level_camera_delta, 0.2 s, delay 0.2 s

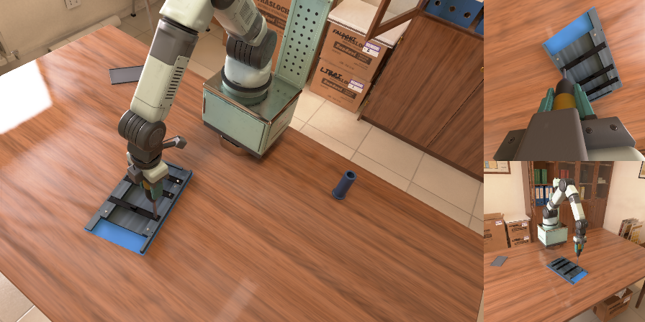R -142 759 492, -1 100 1, -74 -1 67, 37. Camera 1703, 10 78 62, 99 -12 0

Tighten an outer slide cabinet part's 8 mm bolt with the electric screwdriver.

R497501502498500499463
